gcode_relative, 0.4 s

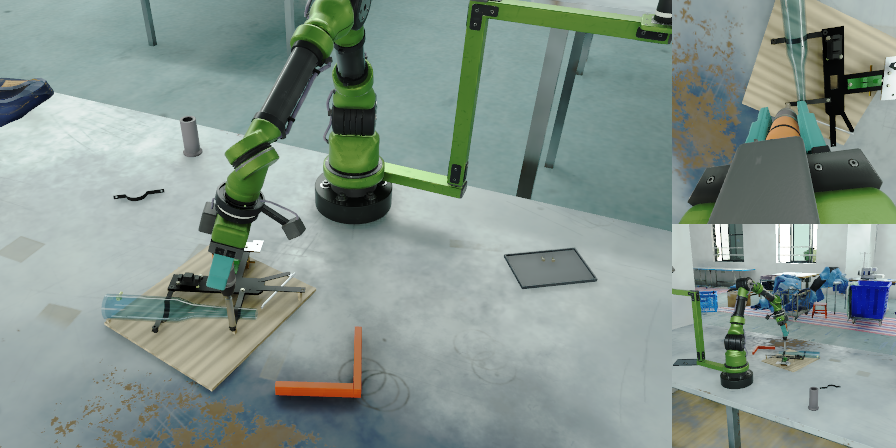R 461 -33 152, 12 -29 -95, -92 -38 0, 35. Camera 1054 430 787, -73 -33 -60, -41 91 0

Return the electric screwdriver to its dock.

G91 G1 X0.7 Y0.4 Z5.1 A0.1 B0.1 C2.8 S25.2
